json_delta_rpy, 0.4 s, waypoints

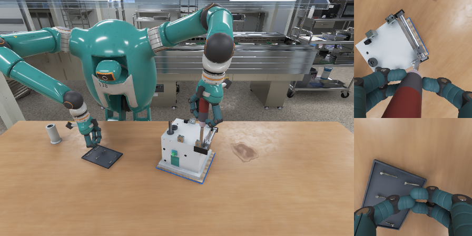R 376 -41 35, -11 13 -99, -99 -6 10, 0, tips 0 -6 129, 12 4 130, -12 4 130. L 528 406 261, -12 -8 -99, 83 54 -14, 22, tips 0 20 129, 12 -17 130, -12 -20 130. Base. Camera 1057 323 607, -84 0 -54, 0 100 0

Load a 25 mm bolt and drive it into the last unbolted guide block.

{"right": {"position": {"x": 0.4, "y": 0.2, "z": -0.2}, "thumb": {"thumb_x": 0.0, "thumb_y": 1.0, "thumb_z": -0.3}, "index": {"index_x": 0.0, "index_y": -0.5, "index_z": -0.4}, "middle": {"middle_x": 0.0, "middle_y": -1.1, "middle_z": -0.5}}, "left": {"position": {"x": -0.6, "y": 0.4, "z": -4.4}, "rotation": {"roll": 0.0, "pitch": 0.3, "yaw": 0.0}, "grip": 0.05, "thumb": {"thumb_x": 0.0, "thumb_y": -11.6, "thumb_z": -6.1}, "index": {"index_x": 0.0, "index_y": 11.5, "index_z": -6.6}, "middle": {"middle_x": 0.0, "middle_y": 9.9, "middle_z": -4.1}}, "base": {"forward": 0.0, "left": 0.2, "turn_left": 0.0}}
